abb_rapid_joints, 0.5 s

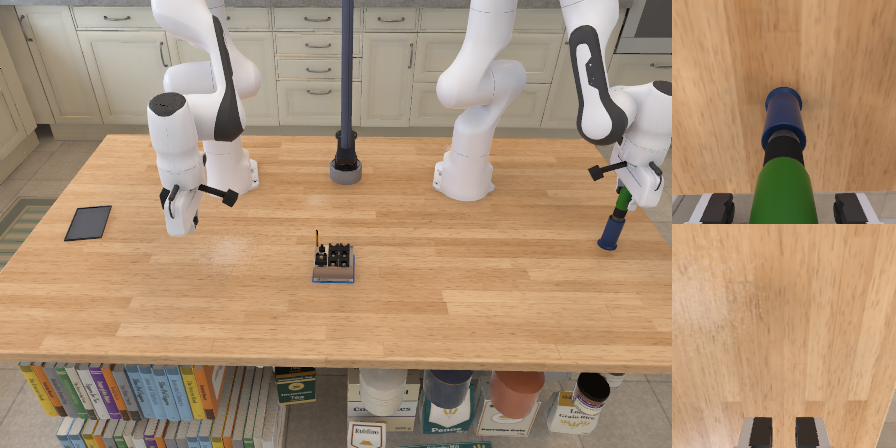R joints 14 -5 -11 148 -1 36 94, 501 -334 193, 1 0 -100, 100 0 1, 13. L joints -24 -2 -28 152 -2 30 -142, 322 694 155, 0 0 -100, -100 2 0, 56. Camera 1416 6 894, -79 -2 -61, -2 100 0
T_ROB_R: MoveAbsJ [13.9,-5.1,-10.6,148.1,-1.2,36.4,94.5], vmax, fine, tool0;
T_ROB_R: g_MoveTo 12.7;
T_ROB_L: MoveAbsJ [-24.2,-2.1,-28.1,151.7,-2.4,29.9,-141.5], vmax, fine, tool0;
T_ROB_L: g_MoveTo 56.3;

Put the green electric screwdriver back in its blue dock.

T_ROB_L: MoveAbsJ [-25.3,-14.2,-25.8,152.1,-9.7,40.9,-134.5], vmax, fine, tool0;
